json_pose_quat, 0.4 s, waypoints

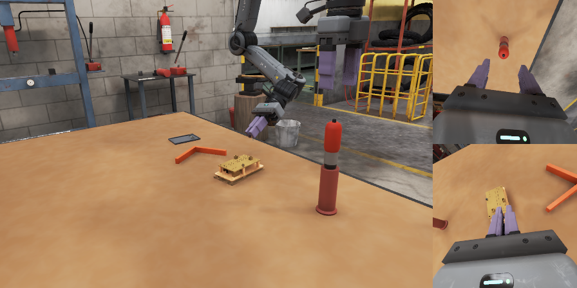R 253 -40 102, 84 18 -52, 10 -98 -17, 8. L 287 299 303, 0 0 -100, -100 -3 0, 62. Base. Camera 819 714 400, -47 -82 -33, -86 51 -4
{"right": {"position": [0.253, -0.040, 0.102], "rotation": [0.100, -0.871, -0.005, -0.481], "gripper": 0.008}, "left": {"position": [0.287, 0.299, 0.303], "rotation": [0.001, 0.716, -0.698, 0.000], "gripper": 0.062}, "base": [0.000, 0.000, 0.000]}

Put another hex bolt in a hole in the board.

{"right": {"position": [0.228, 0.042, 0.090], "rotation": [0.062, -0.800, -0.083, -0.590], "gripper": 0.000}, "left": {"position": [0.287, 0.300, 0.303], "rotation": [0.001, 0.716, -0.698, 0.001]}}
